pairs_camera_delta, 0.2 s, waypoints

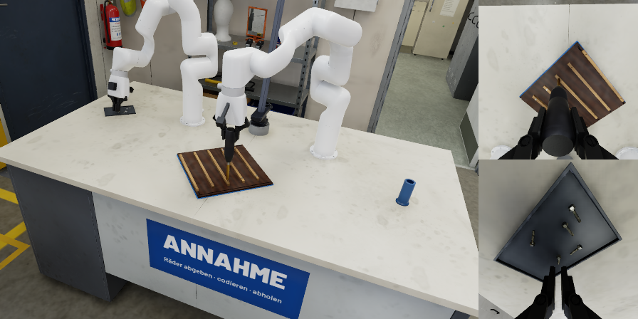R -611 -266 1799, -19 95 27, 92 26 -30, 8. L -31 -90 1258, -7 86 51, -93 -24 28, 35. Camera 805, 7 -85 -52

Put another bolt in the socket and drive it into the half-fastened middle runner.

R: grip=+1 | L: position x=+0 y=-1 z=-1 grip=-35
